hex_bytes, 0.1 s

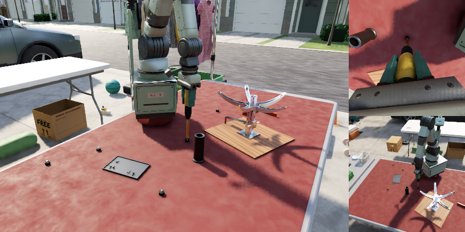R 62 360 981, 0 100 0, -51 0 86, 34. Camera 548, 0 40 92, 100 -1 0

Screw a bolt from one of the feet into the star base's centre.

80080080F800800800FFF
